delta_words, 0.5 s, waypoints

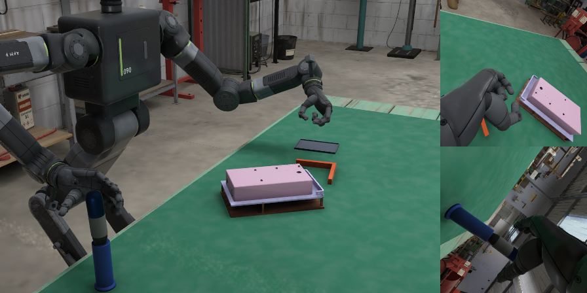R -290 557 1035, 27 9 -96, 96 10 28, 96, tips 15 -13 123, 21 105 124, 4 107 126, -12 106 122, -27 102 104. L 273 547 1581, -55 56 -61, -81 -22 54, 8, tips 17 -30 107, 18 -63 108, 7 -44 74, -10 -40 66, -21 -39 59. Base. Camera 719, 0 37 93, 100 1 0

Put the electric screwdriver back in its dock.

done
